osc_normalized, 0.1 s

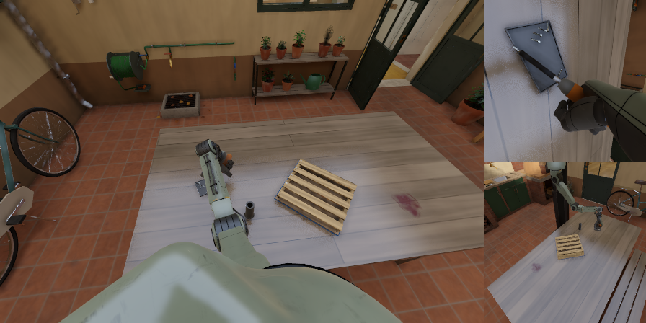R 418 519 71, 49 -56 -67, 17 81 -56, 0, tips 44 76 123, 27 49 77, 7 48 77, -13 45 71. Base. Head 50 50. Camera 80 60 845, 41 49 -77, 76 -64 0

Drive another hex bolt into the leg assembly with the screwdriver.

[0.074, -0.085, 0.063, 0.022, -0.094, 0.001, 1.00, 0.000, 0.000, 0.000, 0.000, 0.000, 0.000, 0.000, 0.000, 0.000, 0.000, 0.000, 0.000, 0.000, 0.000, 0.000, 0.000, 0.000]
